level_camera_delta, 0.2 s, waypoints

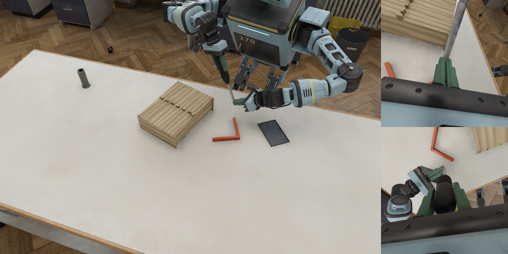R 124 808 1052, 34 91 -25, -57 41 71, 36. L 197 972 1002, -68 56 47, 56 0 83, 1. Base. Camera 1107, -1 75 66, 100 2 0

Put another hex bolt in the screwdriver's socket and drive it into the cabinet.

R500499501500500500464 L500500500500500500499 B500500500
